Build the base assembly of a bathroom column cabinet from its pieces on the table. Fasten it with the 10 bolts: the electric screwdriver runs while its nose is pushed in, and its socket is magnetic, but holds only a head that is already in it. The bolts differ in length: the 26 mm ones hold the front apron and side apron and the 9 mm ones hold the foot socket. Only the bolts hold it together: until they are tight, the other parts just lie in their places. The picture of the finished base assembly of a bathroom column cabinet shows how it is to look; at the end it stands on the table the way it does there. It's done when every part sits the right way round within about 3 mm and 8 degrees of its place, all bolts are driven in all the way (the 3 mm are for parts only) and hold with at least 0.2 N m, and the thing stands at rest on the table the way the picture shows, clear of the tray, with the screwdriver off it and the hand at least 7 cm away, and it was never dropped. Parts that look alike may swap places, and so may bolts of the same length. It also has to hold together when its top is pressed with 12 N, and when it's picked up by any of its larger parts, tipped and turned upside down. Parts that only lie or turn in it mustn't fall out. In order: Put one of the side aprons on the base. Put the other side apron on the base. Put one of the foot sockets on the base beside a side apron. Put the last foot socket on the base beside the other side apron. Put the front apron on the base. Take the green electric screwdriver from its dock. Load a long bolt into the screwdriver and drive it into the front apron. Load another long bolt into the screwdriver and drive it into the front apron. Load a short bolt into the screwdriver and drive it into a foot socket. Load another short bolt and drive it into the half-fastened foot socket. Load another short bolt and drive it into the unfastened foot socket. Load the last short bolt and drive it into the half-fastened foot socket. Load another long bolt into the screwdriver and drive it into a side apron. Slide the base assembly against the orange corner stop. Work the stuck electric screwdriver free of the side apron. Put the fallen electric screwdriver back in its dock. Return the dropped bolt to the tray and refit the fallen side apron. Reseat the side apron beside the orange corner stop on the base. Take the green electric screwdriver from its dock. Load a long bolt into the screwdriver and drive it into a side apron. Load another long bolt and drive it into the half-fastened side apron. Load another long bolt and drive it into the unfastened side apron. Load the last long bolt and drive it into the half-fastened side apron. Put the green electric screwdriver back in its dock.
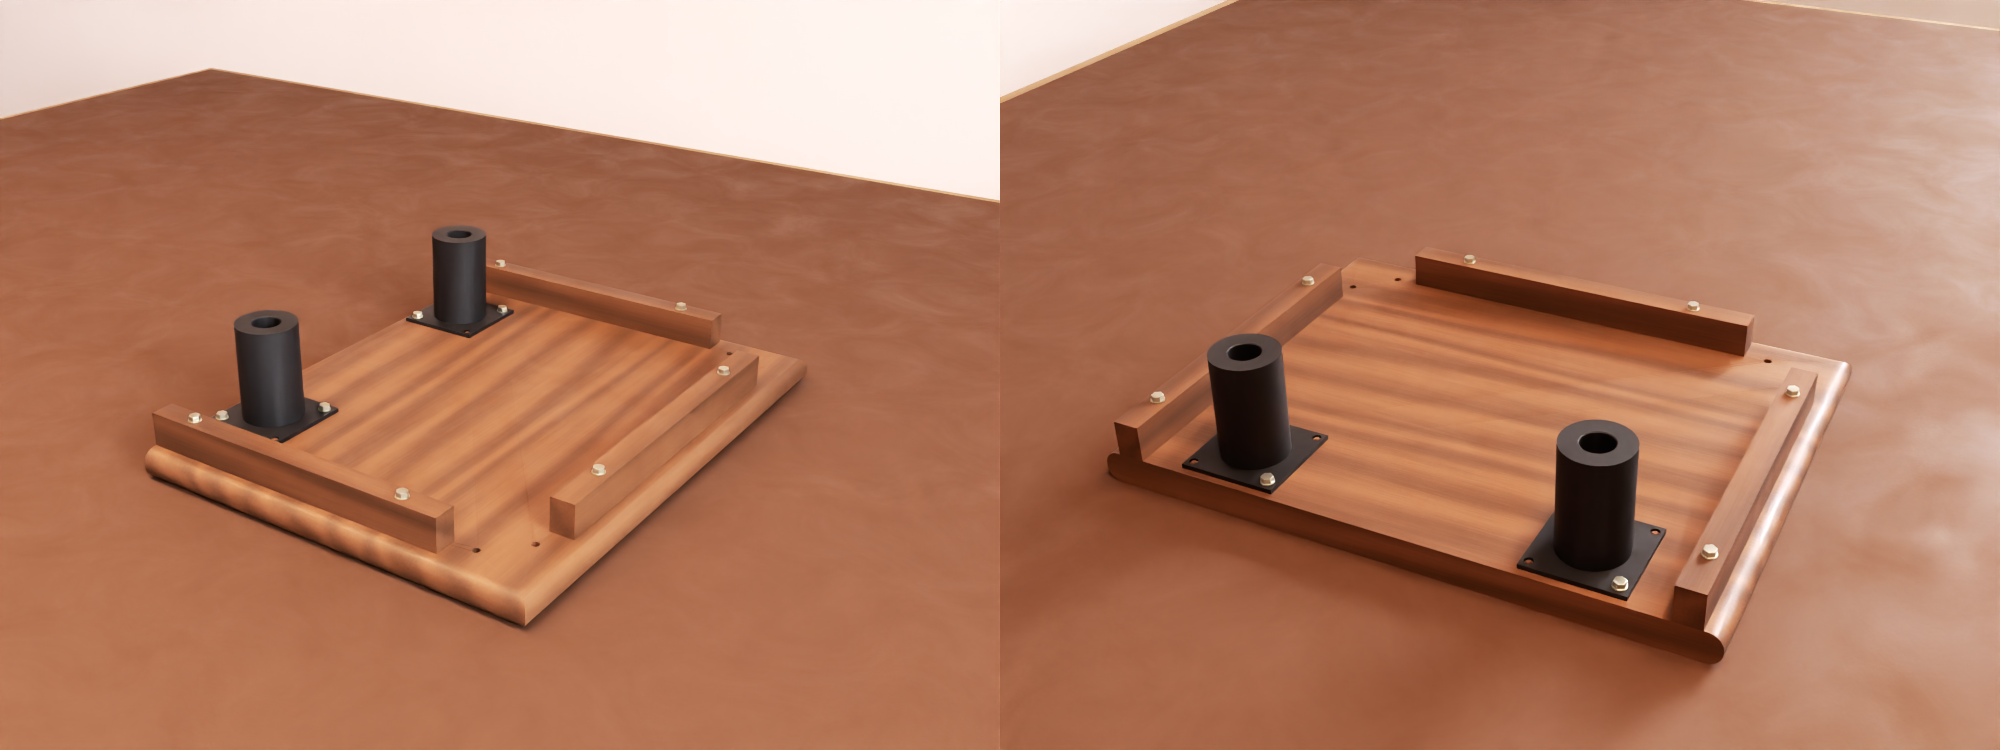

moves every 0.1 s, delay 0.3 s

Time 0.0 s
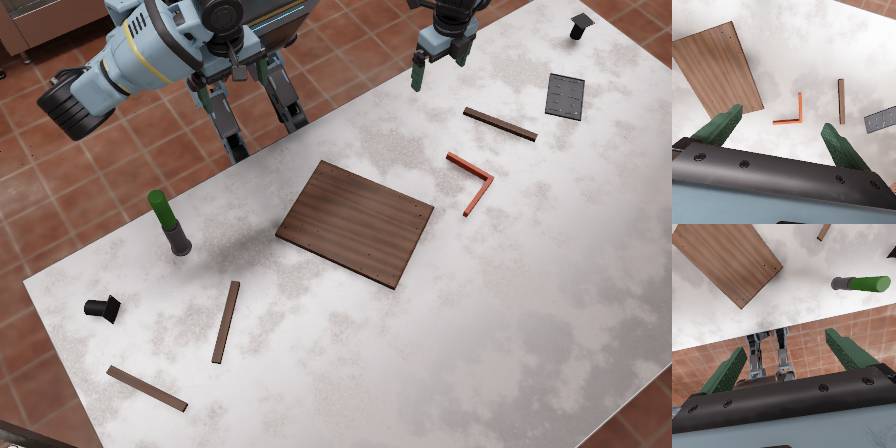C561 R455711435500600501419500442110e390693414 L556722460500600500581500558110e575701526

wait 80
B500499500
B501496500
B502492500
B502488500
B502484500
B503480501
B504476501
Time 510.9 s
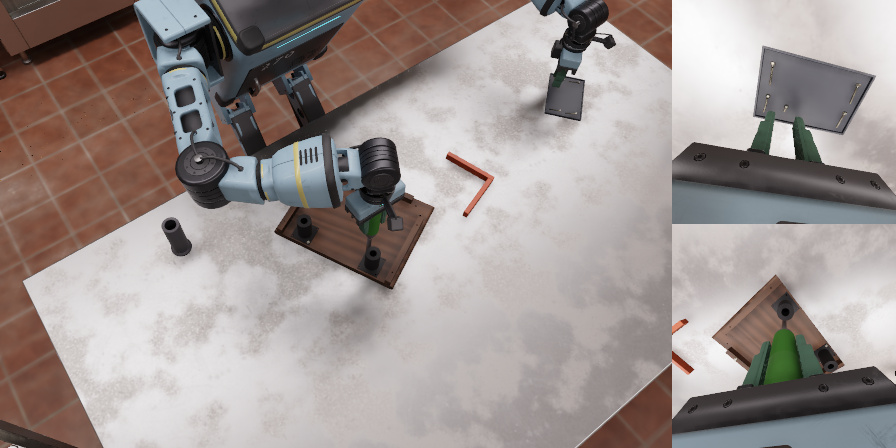C561 R522761392501600500419501442033e445716393 L654794524500600500473500404026e601726579

hold
hold
hold
hold
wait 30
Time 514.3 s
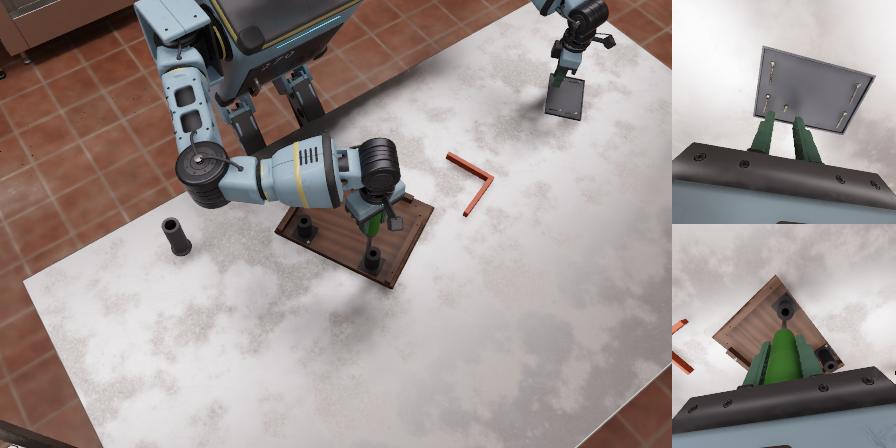C561 R522761392501600500418501442033e445716393 L654794524499600500473500404026e601726579

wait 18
R499504501
R499505501
hold
R499505501
R499506501
hold
hold
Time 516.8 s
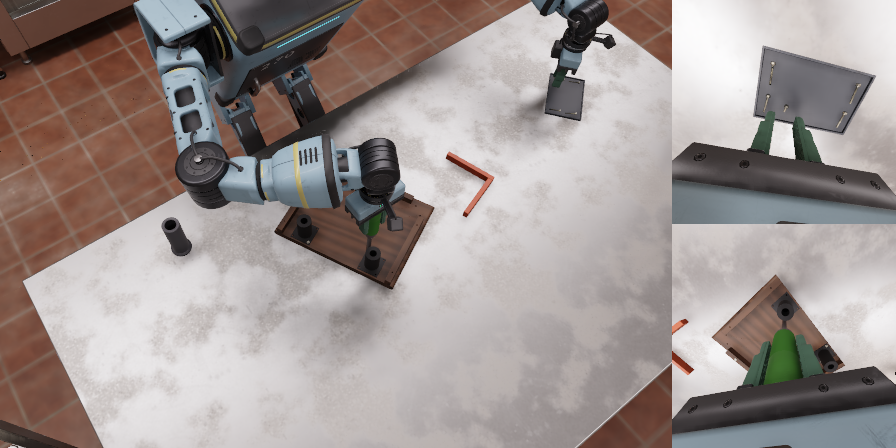C561 R522761392501600500419501442033e445717393 L654794524499600500473500404026e601726579

hold
R500506501
hold
hold
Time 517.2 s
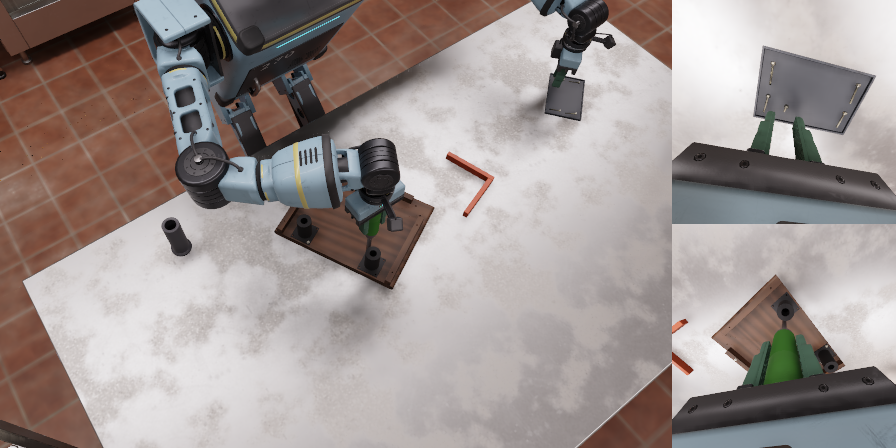C561 R522761392501600500419501442033e445717393 L654794524499600500473500404026e601726579

R499506501
hold
hold
hold
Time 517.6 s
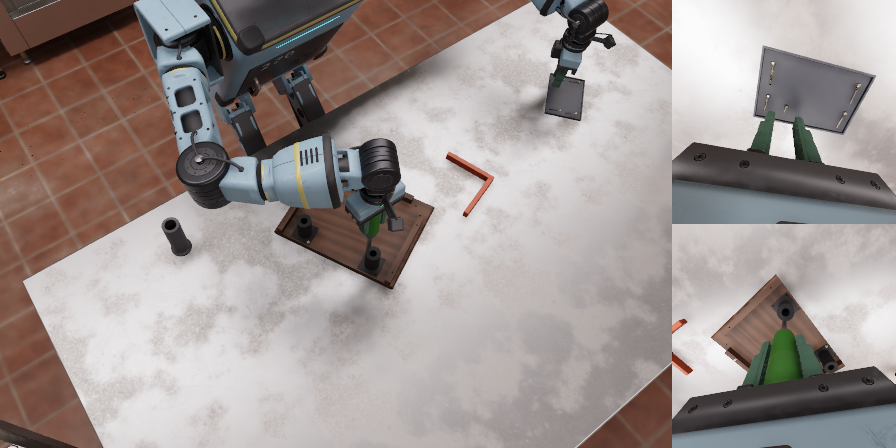C561 R522761392501600499419500442033e445717393 L654794524500600500473500404026e601726579

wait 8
R499507501
hold
R499506501
hold
hold
hold
hold
hold
hold
Re503520501
hold
hold
hold
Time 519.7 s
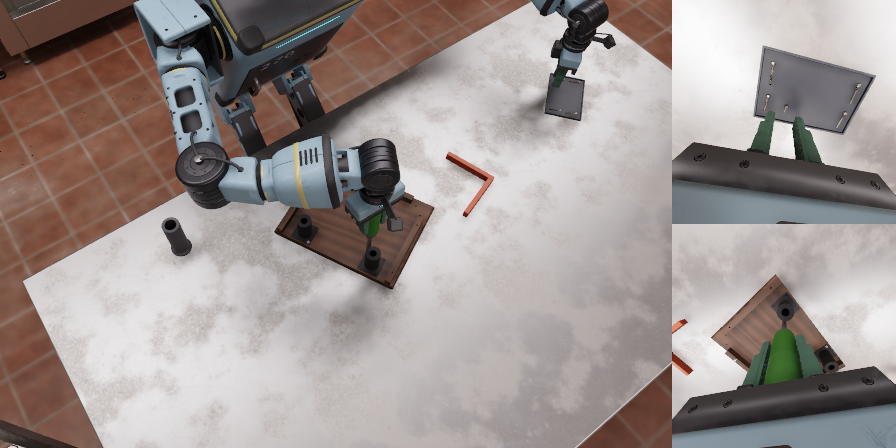C561 R522761392501600499419500442033e445720394 L654794524500600500473500404026e601726579

hold
hold
hold
hold
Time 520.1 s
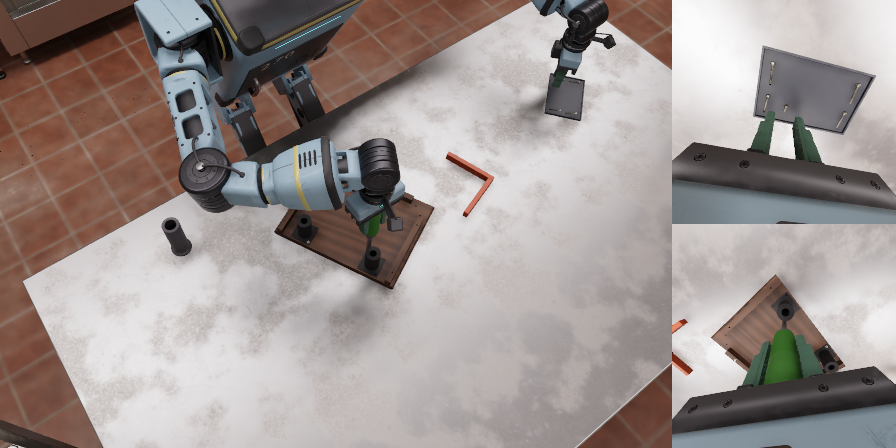C561 R522761392501600499419500442033e446721394 L654794524500600500473500404026e601726579

hold
hold
hold
hold
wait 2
